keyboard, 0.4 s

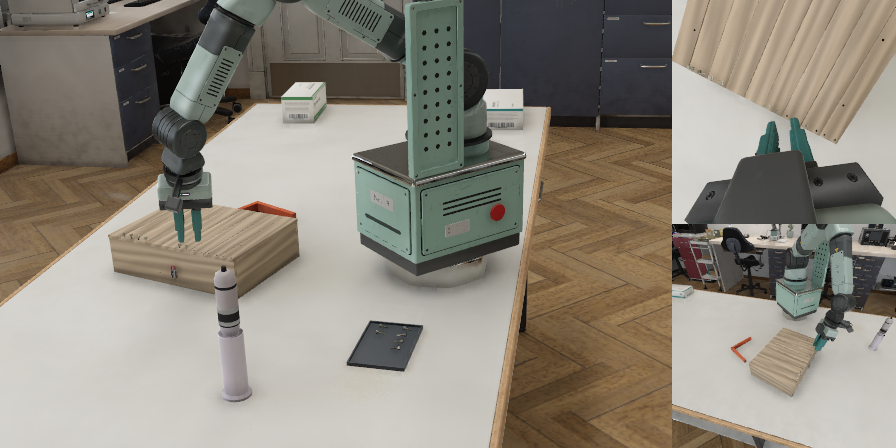R -309 646 1620, -7 96 28, 99 4 12, 20. Camera 772, -2 37 93, 100 5 0

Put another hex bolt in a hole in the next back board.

> d68 f2 s39 k15 q12 l4 z9
